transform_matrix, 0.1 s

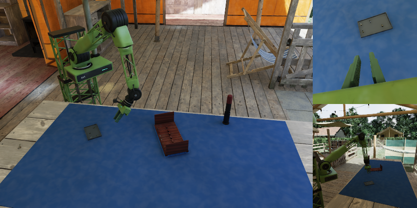R 720 -133 88, -20 -61 -77, -95 31 -1, 24. Base. Camera 1899 -780 1097, -63 54 -56, 67 74 -3
matrix: -0.244 -0.950 -0.197 0.720 -0.726 0.313 -0.612 -0.133 0.643 -0.006 -0.766 0.088; gripper: 0.024
base: 0.000 0.000 0.000

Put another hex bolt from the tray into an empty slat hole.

matrix: -0.206 -0.955 -0.213 0.673 -0.654 0.297 -0.696 -0.163 0.728 -0.004 -0.685 0.078
